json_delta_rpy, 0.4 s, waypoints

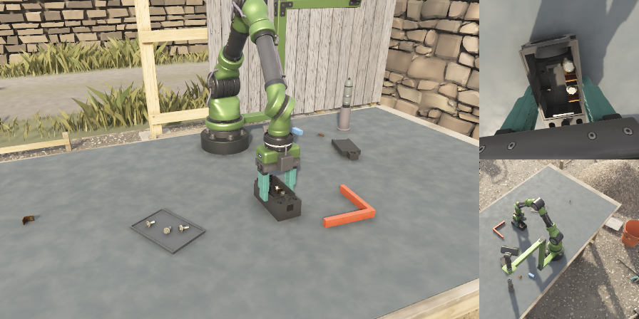R 419 -16 40, 0 0 -100, -2 100 0, 60. Camera 1104 -386 493, -84 33 -43, 37 93 -1

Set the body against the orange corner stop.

{"arm": {"position": {"x": 11.0, "y": 14.6, "z": 29.2}, "rotation": {"roll": 0.0, "pitch": -0.1, "yaw": -13.9}, "grip": 0.54}}
